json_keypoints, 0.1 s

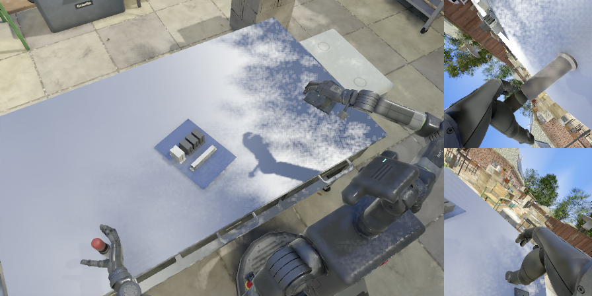R 519 -293 257, 41 11 -91, 87 24 42, 66, tips 15 6 124, 24 87 125, 6 87 125, -10 41 66, -21 40 59. L 425 688 147, 76 64 -9, -63 77 13, 96, tips 15 12 123, 21 -106 124, 4 -106 125, -13 -107 122, -28 -104 102. Base. Camera 26 474 1244, 41 -28 -87, -50 -86 4
{"right": {"points": [470.0, -306.2, 365.4, 481.6, -303.0, 238.5, 556.7, -282.6, 275.0], "thumb": [14.9, 6.2, 124.5], "index": [23.5, 87.2, 125.4], "middle": [6.4, 87.1, 125.4], "ring": [-9.8, 40.6, 65.9], "little": [-20.9, 39.6, 59.2]}, "left": {"points": [333.4, 611.1, 157.6, 388.6, 732.3, 154.3, 461.5, 643.3, 139.3], "thumb": [14.7, 11.9, 122.7], "index": [21.1, -105.7, 124.2], "middle": [4.0, -106.5, 125.3], "ring": [-12.8, -106.5, 121.5], "little": [-28.1, -104.4, 102.2]}, "base": [0.0, 0.0, 0.000]}

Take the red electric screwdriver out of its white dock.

{"right": {"points": [470.0, -306.4, 365.4, 481.5, -303.0, 238.5, 556.6, -282.7, 275.0], "thumb": [15.2, 6.6, 124.4], "index": [23.5, 86.3, 125.3], "middle": [6.4, 86.5, 125.4], "ring": [-9.9, 40.4, 65.1], "little": [-20.6, 39.5, 59.1]}, "left": {"points": [350.4, 627.5, 155.3, 405.5, 748.8, 151.8, 478.4, 659.8, 136.7], "thumb": [14.8, 11.5, 123.1], "index": [21.0, -105.8, 124.6], "middle": [3.9, -106.6, 125.2], "ring": [-12.9, -106.8, 121.5], "little": [-28.0, -104.5, 102.3]}, "base": [0.0, -0.2, 0.000]}
